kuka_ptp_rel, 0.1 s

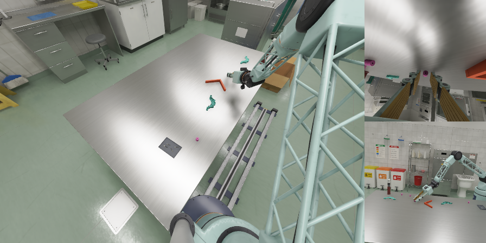R joints -21 57 94 147 34 -163, 1025 491 26, 65 57 -50, -67 75 0, 36. Torso joints 8. Base. Head 38 56. Camera 36 254 666, 44 35 -83, 62 -79 0

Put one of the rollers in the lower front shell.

PTP_REL {A1 0.02, A2 -0.02, A3 -0.03, A4 -0.20, A5 -0.10, A6 0.21}
GRIP(0.0)
